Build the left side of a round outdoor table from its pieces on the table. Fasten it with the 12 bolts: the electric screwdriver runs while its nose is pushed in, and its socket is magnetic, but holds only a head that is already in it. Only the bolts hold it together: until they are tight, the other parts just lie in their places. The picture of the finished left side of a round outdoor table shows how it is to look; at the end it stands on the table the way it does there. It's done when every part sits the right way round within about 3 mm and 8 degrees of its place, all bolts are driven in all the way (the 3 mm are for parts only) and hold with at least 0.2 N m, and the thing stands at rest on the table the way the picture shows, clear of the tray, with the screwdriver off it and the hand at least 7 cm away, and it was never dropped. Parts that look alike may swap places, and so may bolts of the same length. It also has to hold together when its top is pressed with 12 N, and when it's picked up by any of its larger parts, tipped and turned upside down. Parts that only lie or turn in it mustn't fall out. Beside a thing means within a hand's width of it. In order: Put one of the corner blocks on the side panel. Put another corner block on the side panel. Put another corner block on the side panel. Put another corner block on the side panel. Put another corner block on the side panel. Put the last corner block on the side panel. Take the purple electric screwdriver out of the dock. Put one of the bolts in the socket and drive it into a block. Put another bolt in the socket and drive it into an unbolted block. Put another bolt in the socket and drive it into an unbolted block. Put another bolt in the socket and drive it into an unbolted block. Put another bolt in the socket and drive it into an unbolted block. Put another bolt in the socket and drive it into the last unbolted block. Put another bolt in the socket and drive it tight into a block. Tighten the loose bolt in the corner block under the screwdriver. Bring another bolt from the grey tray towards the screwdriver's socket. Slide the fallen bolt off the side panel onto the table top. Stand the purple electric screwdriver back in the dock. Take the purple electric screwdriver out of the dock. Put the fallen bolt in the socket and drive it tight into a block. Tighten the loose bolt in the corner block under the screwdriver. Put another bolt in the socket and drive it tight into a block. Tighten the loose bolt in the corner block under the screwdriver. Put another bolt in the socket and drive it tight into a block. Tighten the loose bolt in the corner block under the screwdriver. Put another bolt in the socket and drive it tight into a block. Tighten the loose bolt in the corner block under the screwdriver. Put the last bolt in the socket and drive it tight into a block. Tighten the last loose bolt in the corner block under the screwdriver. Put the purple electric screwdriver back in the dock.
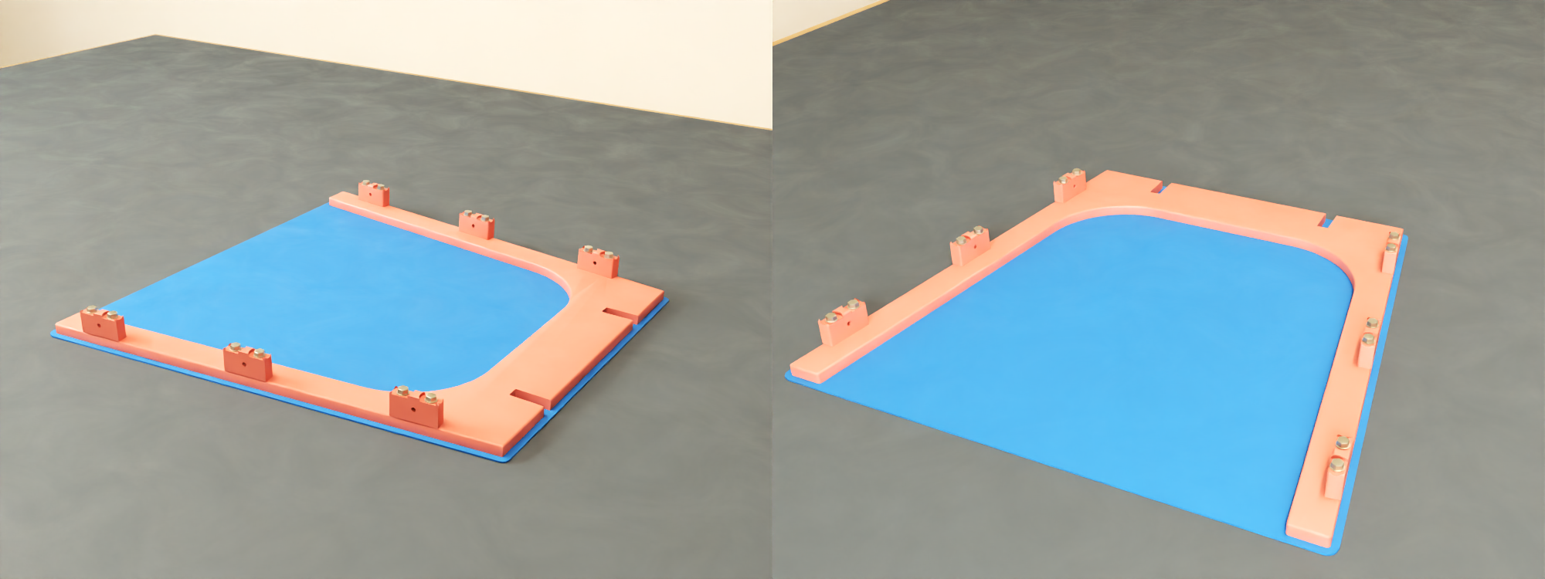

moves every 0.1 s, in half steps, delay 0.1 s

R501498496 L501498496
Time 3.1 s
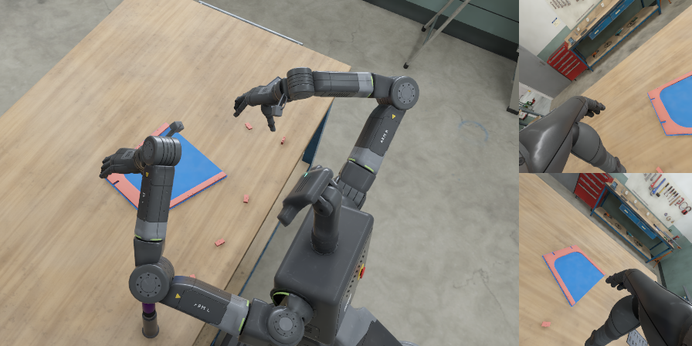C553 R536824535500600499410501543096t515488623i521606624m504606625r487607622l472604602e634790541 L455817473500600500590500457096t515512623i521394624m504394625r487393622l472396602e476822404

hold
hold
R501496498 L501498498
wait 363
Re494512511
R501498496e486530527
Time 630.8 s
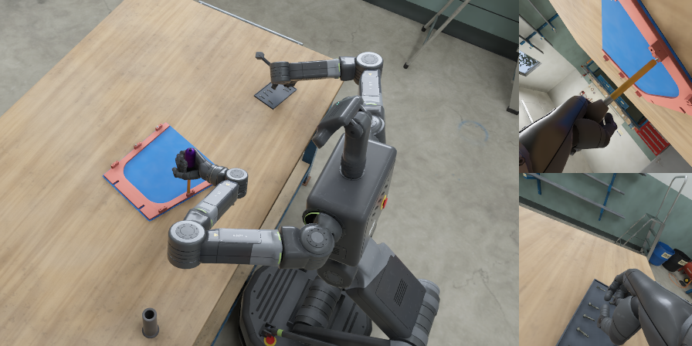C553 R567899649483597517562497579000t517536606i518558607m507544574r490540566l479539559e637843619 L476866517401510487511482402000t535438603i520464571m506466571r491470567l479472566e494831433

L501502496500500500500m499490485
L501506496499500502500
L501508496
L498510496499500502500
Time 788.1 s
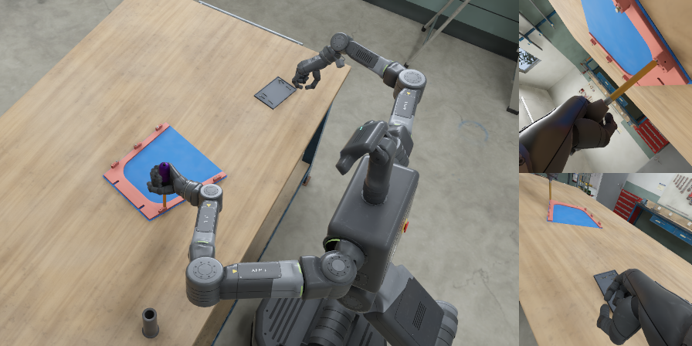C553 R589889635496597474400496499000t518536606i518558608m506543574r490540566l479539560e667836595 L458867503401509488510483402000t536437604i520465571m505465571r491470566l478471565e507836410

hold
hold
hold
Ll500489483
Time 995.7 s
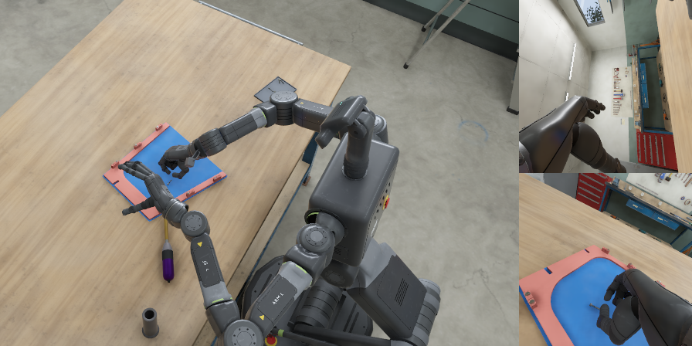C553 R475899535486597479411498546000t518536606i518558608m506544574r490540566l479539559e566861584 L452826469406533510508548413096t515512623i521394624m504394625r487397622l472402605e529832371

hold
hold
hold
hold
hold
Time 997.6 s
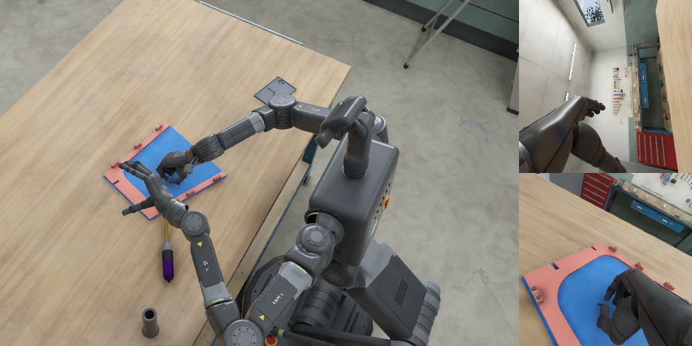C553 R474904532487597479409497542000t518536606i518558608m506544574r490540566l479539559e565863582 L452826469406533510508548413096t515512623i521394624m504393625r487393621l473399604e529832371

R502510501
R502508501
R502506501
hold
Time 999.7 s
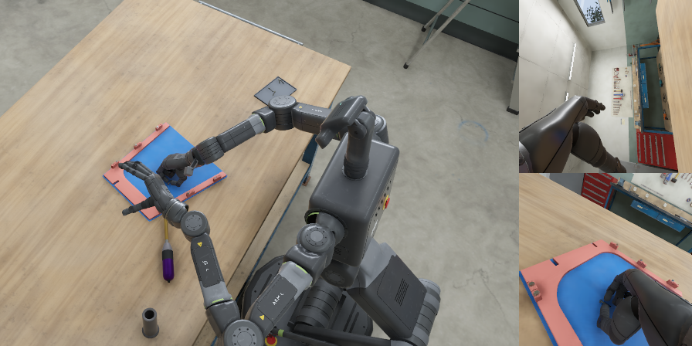C553 R474908532487597479409497542000t517536606i518558608m506544575r490540566l479539559e566864582 L452826469406533510508548413096t515512623i521394624m504393625r487393621l473399604e529832371

hold
hold
hold
hold
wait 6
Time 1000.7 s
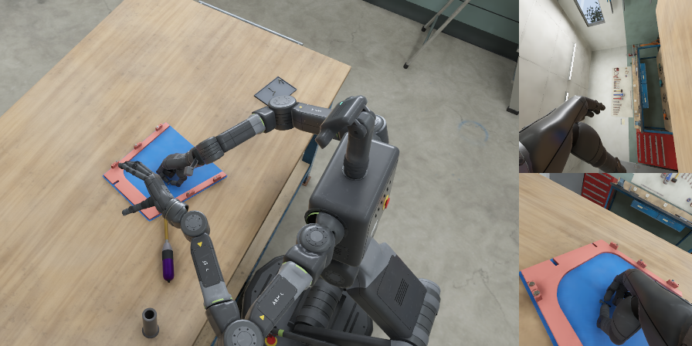C553 R474908532487597479409497542000t518536606i518558608m506544575r490540566l479539559e566864582 L452826469406533510508548413096t515512623i521394624m504393625r487393621l473399604e529832371

hold
hold
hold
hold
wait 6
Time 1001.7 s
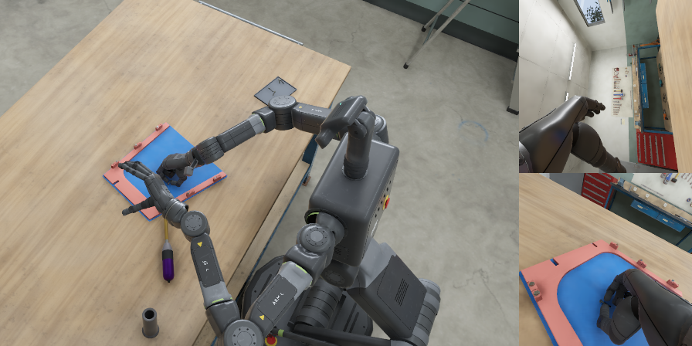C553 R474908532487597479409497542000t518536606i518558608m506544575r490540566l479539559e566864582 L452826469406533510508548413096t515512623i521394624m504393625r487393621l473399604e529832371

hold
hold
hold
hold
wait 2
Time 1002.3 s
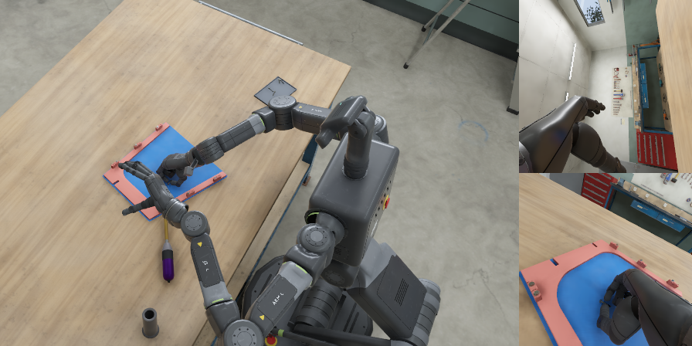C553 R474908532487597479409497542000t518536606i518558608m506544575r490540566l479539559e566864582 L452826469406533510508548413096t515512623i521394624m504393625r487393621l473399604e529832371

hold
hold
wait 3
R502502501
R502506501
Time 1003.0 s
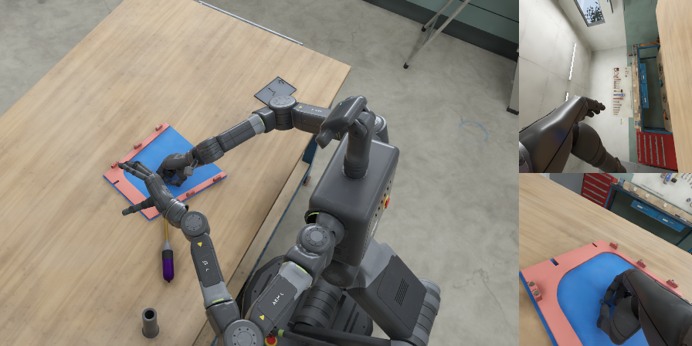C553 R474908532487597479409497542000t518536606i518558608m506544575r490540566l479539559e566864582 L452826469406533510508548413096t515512623i521394624m504393625r487393621l473399604e529832371

R503508500
R503510500
R503512500
R503514500
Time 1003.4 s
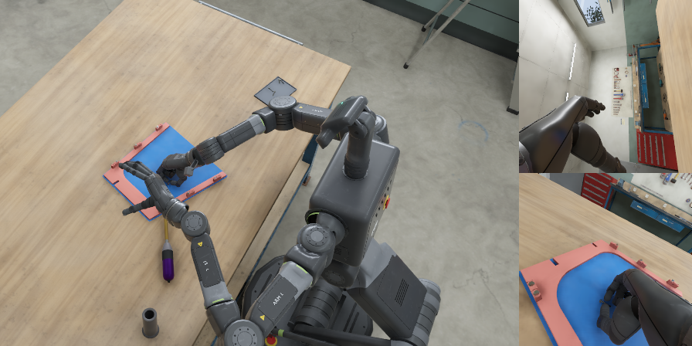C553 R474908532487597479409497542000t518536606i519558608m506544575r490540566l479539559e566864581 L452825469406533510508548413096t515512623i521394624m504393625r487393621l473399604e529832371

Rt500499500i500499500
R503512500t500503499i500496498m500500498r500500498l500500499
Rt500506498i501493497m500500497r500500497l500500497
Rt501508497i502492496l501500497
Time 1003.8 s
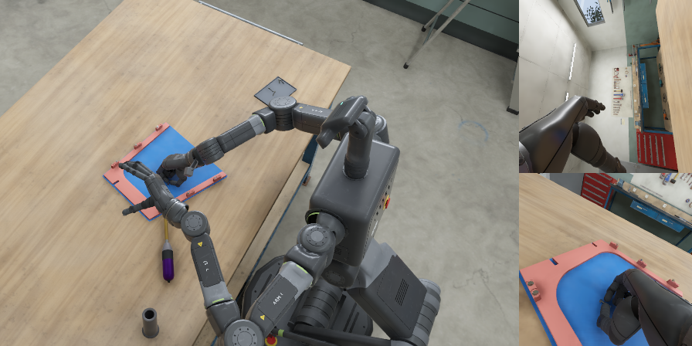C553 R474908532487597479409497542000t518538604i519555606m506544574r490540565l479539559e566865581 L452826469406533510508548413096t515512623i521394624m504393625r487393621l473399604e529832371

Rt501509496i502492496m500500497r500500497
Rt501506498i501495498m500500497r500500497l501501498
Rt500502500i499498501m500500497l500500498
Rt500498503i498502503m500500497r499500497l500500498
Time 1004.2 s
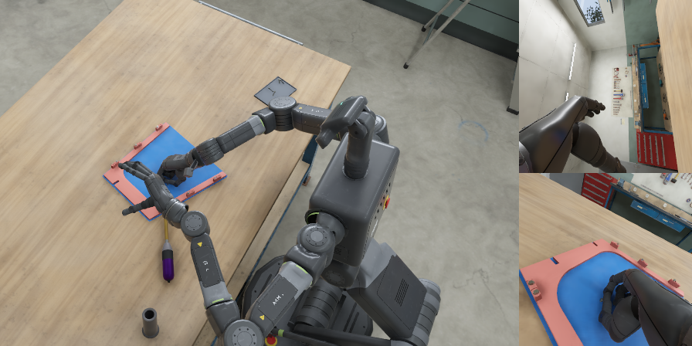C553 R474909532487597479409497542000t518544601i521550603m506544570r491540561l480539556e566865581 L452826469406533510508548413096t515512623i521394624m504393625r487393621l473399604e529832371

Rm500500497r499501498l500501498
Rm500500499r500501499l500501500
Ri500501502m500500501r500501501l500501501
Rm500500502r500500502l500500502
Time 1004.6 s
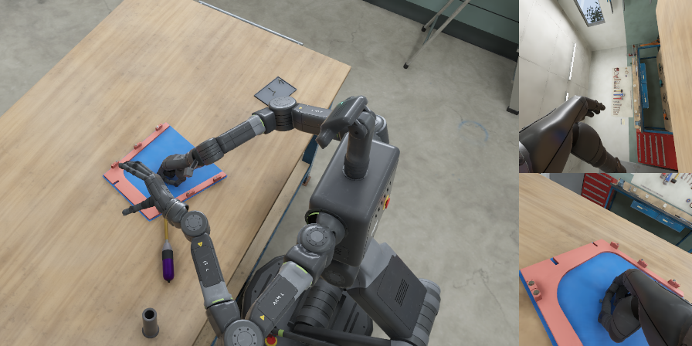C553 R474909532487597479409497542000t519542603i520551605m507544567r490541559l479540554e566865581 L452825469406533510508548413096t515512623i521394624m504393625r487393621l473399604e529832371

Rm500500502r500500502
Rr500500502
Rm500499501l500500501
hold
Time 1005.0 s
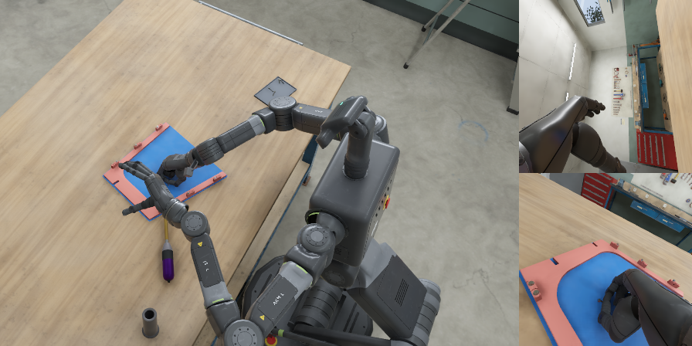C553 R474909532487597479409497542000t519542603i520552606m507544569r490541562l479540556e566865581 L452826469406533510508548413096t515512623i521394624m504393625r487393621l473399604e529832371

hold
Ri500499500
Rt499500501
hold
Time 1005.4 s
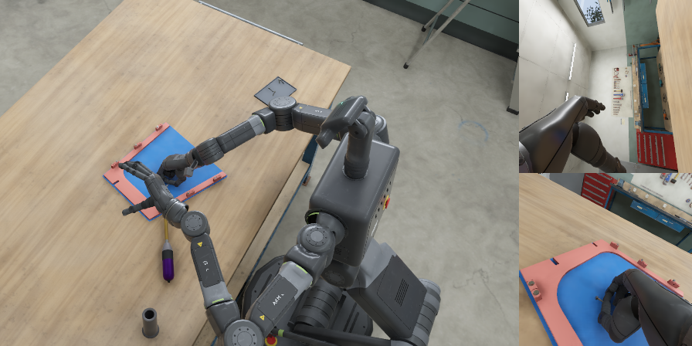C553 R474909532487597479409497542000t519542603i520552606m507543570r490541562l479540556e566865581 L452826469406533510508548413096t515512623i521394624m504393625r487393621l473399604e529832371

Rt500501501i500499500
Rt500502501i500498500
Rt500503500m500500499r500500499l500500499
Ri500497499
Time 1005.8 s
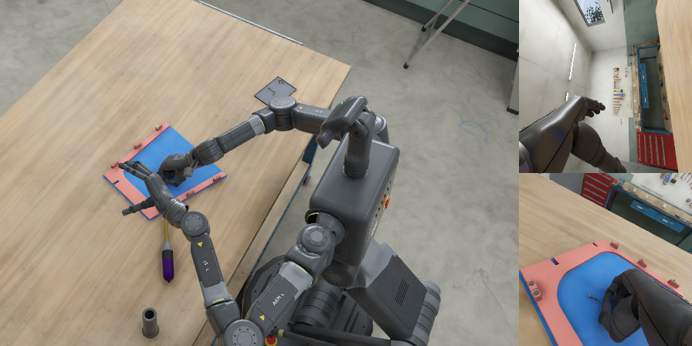C553 R474909532487597479409497542000t518542603i520551605m507543570r490541562l479540556e566865581 L452826469406533510508548413096t515512623i521394624m504393625r487393621l473399604e529832371

Rt500503499i500496499
R504504501t500504499m500500499r500500499
R504498501i501496498l501500499
R504490501t501505499i501495498m499501499r500500499
R504482501t501506498i501494497
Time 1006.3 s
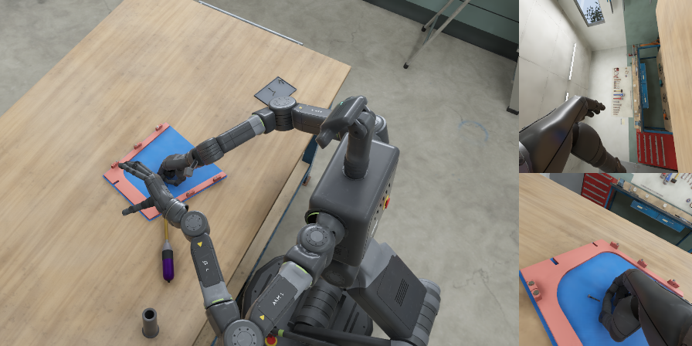C553 R474909532487597479409497542000t518544603i520551606m507543569r490541561l478540555e566865581 L452826469406533510508548413096t515512623i521394624m504393625r487393621l473399604e529832371

R503476500i501493497m500500499r500501499l500500499
R503476500t501507497i501492495m500500499r500501499
R503502500t502508497i502491495m500500499r500501499l500501499
Rt502509496i502491494m500500499r500500499
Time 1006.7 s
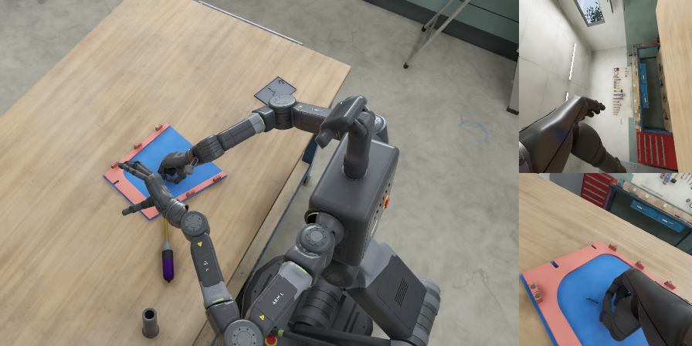C553 R474905532487597479409497542000t517544604i520550607m506544567r490542560l479540554e565863582 L452826469406533510508548413096t515512623i521394624m504393625r487393621l473399604e529832371

Rt503510495i502490493m500500499r500500499
Rt503510495i502489493m500500499l500500499
Rr500500499
Rm500500499
Rt503508496i502491494
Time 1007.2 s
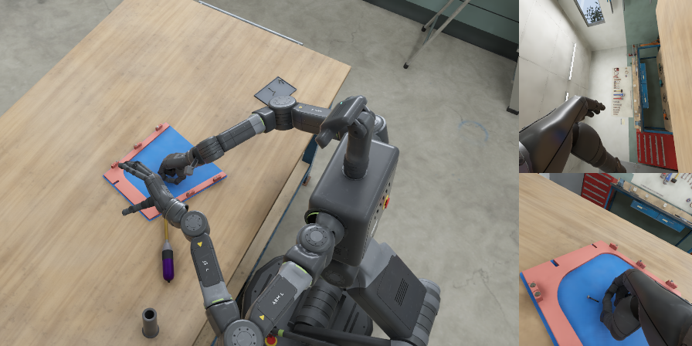C553 R474907532487597479409497542000t516545604i520550607m506544566r490542559l479541553e566864582 L452826469406533510508548413096t515512623i521394624m504393625r487393621l473399604e529832371

Rt502507497i501492495
Rt503508496i502492494m500500501l500500501
Rt503508496r500500501
Rt503507496
Rt503508496i502491494
Rt503509495i502490493
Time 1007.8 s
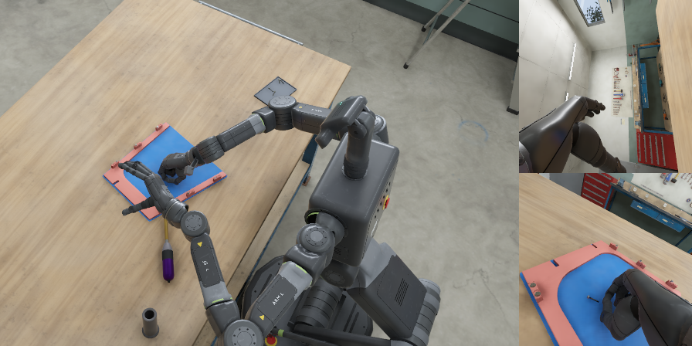C553 R474907532487597479409497542000t516545604i519550607m506544566r490542559l479541554e566864582 L452826469406533510508548413096t515512623i521394624m504393625r487393621l473399604e529832371

hold
Rt503509496i502491494
Rt503508496
Ri502492494
Rt503506497i502493495
Rt503507497
Rt503507496i502492494
Rt503508496
hold
Ri502491494
hold
Ri502492494
Rt503507496
hold
Rt503508496
Ri502491494
hold
hold
Ri502492494
Rt503507496
hold
Rt503508496
Ri502491494
hold
hold
Ri502492494
Rt503507496
hold
Rt503508496
Ri502491494
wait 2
Ri502492494
Rt503507496
hold
Rt503508496
Ri502491494
R501496498
R498492490500496500500t503503498i501497496m500500502r500499502l500499502
R494488479500494500500t502493501i499506499r500499505l500499504
R490486471500492500500t501487502i498512500m500500507r500499506l500499505
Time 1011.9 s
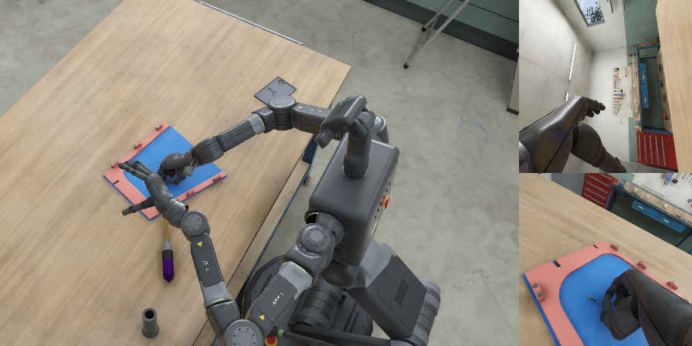C553 R473906531488597479409497541000t516545604i519551607m506544567r490541560l479540555e565864581 L452826469406533510508548413096t515512623i521394624m504393625r487393621l473399604e529832371

R490486471500492500500t501488502r500499505l500499504
R494488479499494502500i499507501m500500505
R496492486499496502500
R499494492
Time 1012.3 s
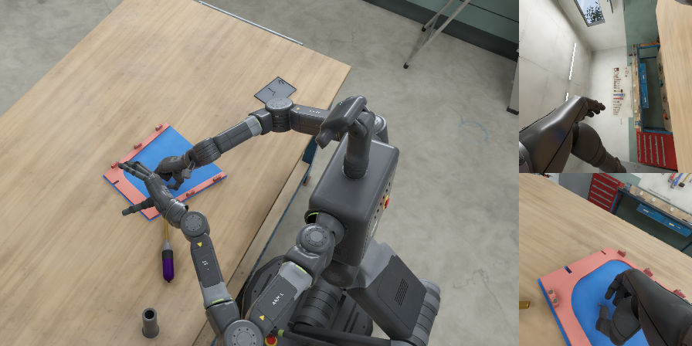C553 R471904526488597478407497537005t518533606i518562608m506544574r490540566l479539559e563863578 L452826469406533510508548413096t515512623i521394624m504393625r487393621l473399604e529832371

R499496494500498500500
R501496498
hold
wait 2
R503498500
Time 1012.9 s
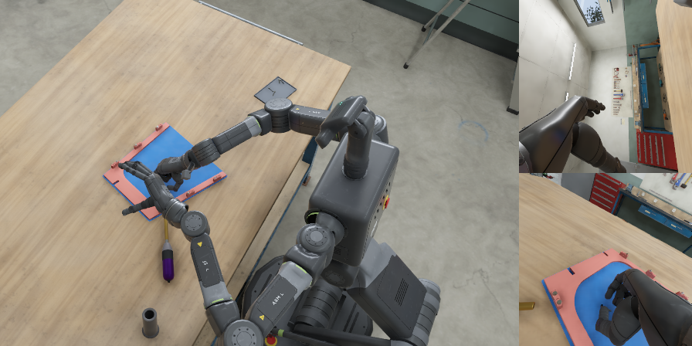C553 R471904525489597478407497536006t518532606i518562608m507544574r490540566l479539559e562863577 L452826469406533510508548413096t515512623i521394624m504393625r487393621l473399604e529832371

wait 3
R502498501
R502502501
R502506501
R503508500
R501508498
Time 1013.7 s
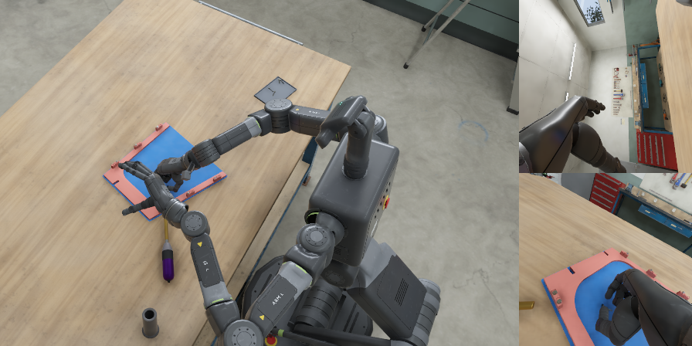C553 R471905525489597478407497536006t518532606i518562608m507544574r490540566l479539559e562863577 L452826469406533510508548413096t515512623i521394624m504393625r487393621l473399604e529832371

R503508500
R502506501
R502504501
hold
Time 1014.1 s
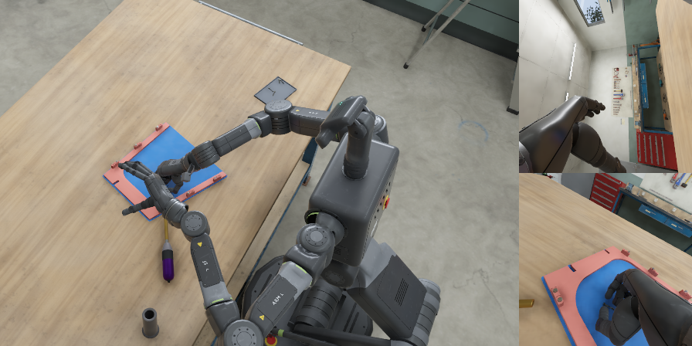C553 R471907524489597478407497536006t518532606i518562608m507544574r490540566l479539559e562864576 L452826469406533510508548413096t515512623i521394624m504393625r487393621l473399604e529832371

R503500500
R503500500
hold
R503500500
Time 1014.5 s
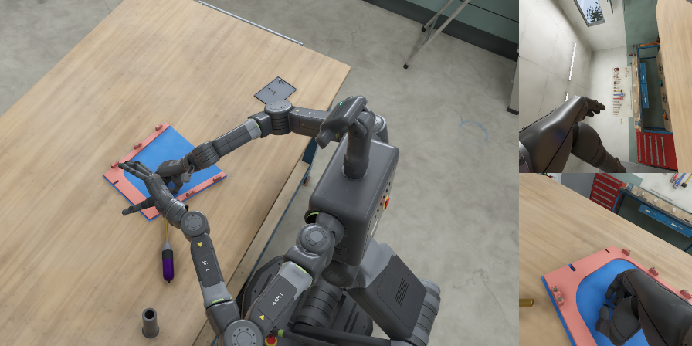C553 R471907524489597478407497536006t518532606i518562608m507544574r490540566l479539559e562864576 L452826469406533510508548413096t515512623i521394624m504393625r487393621l473399604e529832371

R504500501
R504502501
hold
R502496501
hold
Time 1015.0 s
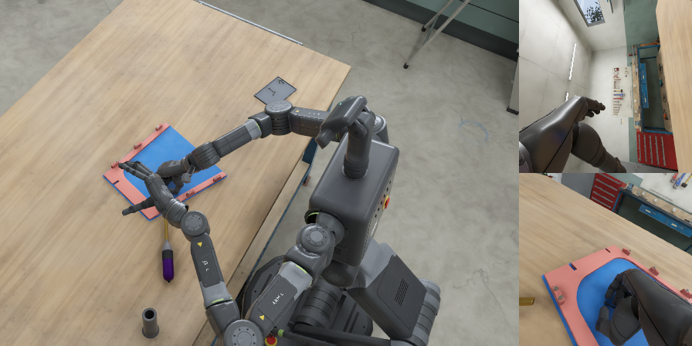C553 R471908524489597478407497536006t518532606i518562608m507544574r490540566l479539559e563865576 L452826469406533510508548413096t515512623i521394624m504393625r487393621l473399604e529832371

hold
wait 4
Rt500502500i500497500
R502498501t500502499i500498499
Rt500505498i501496498m500500498r500500498l500501498
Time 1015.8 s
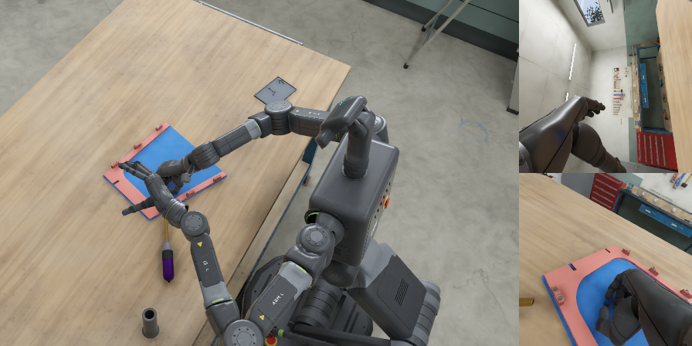C553 R471908524489597478407497536006t518532606i518562608m506544574r490540566l479539559e562865576 L452826469406533510508548413096t515512623i521394624m504393625r487393621l473399604e529832371

Rt500506497i501495497m500500497r500500497l501500497
Rt500503499i500497499m500500497l501500497
Rt500503499i500497499m500500497r500500497l501500498
Rt500502500i500498500m500500497r500500497l500500498
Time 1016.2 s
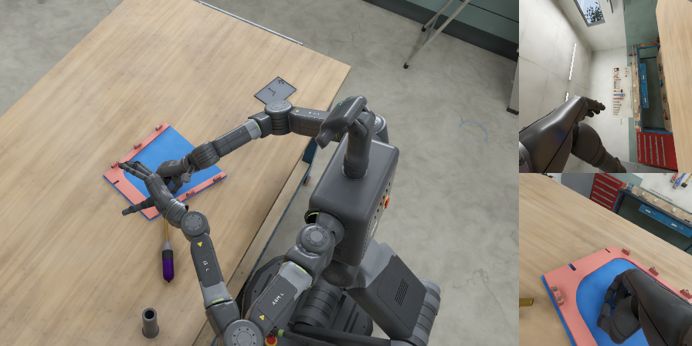C553 R471908524489597478407497536000t518538604i519557605m507544571r490540564l479539557e562865576 L452826469406533510508548413096t515512623i521394624m504393625r487393621l473399604e529832371

Rt500503500i500497500m500500497r500500497l500500498
Rt500503500m500500497r500500497l500500498
Rt500503500i500497500m500500497r500500497l500501498
Rt500503499m500500497l500501498
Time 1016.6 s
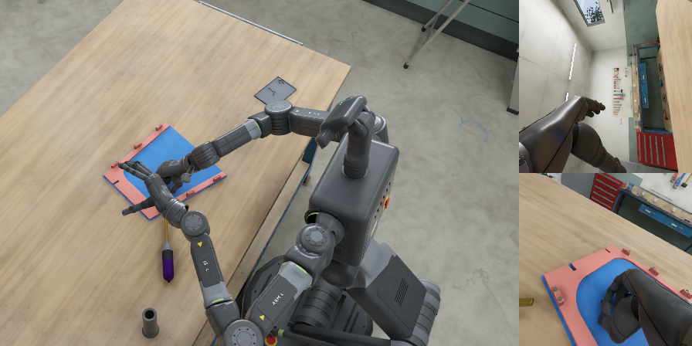C553 R471908524489597478407497536000t518540604i519554606m507544568r490540560l479539555e562865576 L452826469406533510508548413096t515512623i521394624m504393625r487393621l473399604e529832371

Rt500503499i500497499m500500497r500501498l500501498
Rt500504499i500497499m500500497
Rm500501498r499501499l500501499
Rr499501499l500501499
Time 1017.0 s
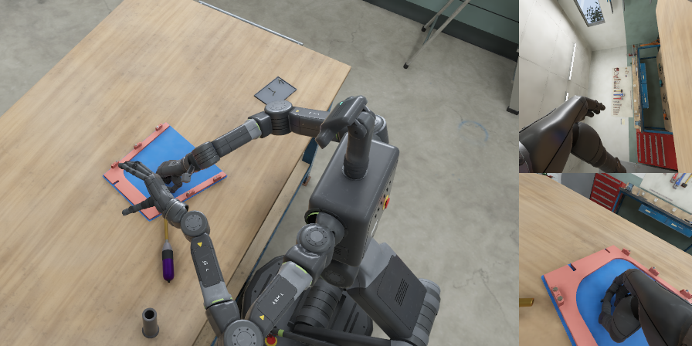C553 R471908524489597478407497536000t518542604i519552606m507544565r491540558l479540552e562865576 L452826469406533510508548413096t515512623i521394624m504393625r487393621l473399604e529832371

Rt501503499
Rr500501499l500501499
Rt501503499i500497500r500502499
hold
